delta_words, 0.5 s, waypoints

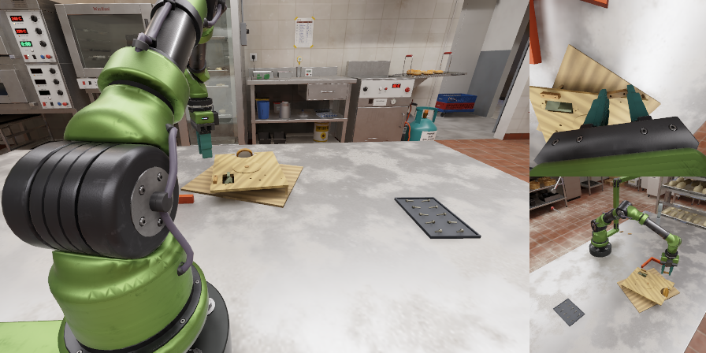R -180 243 694, 0 100 -1, -43 1 90, 34. Camera 314, -1 43 90, 100 1 0

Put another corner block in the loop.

R right 38 down 13 away 28 cw 18 close 3
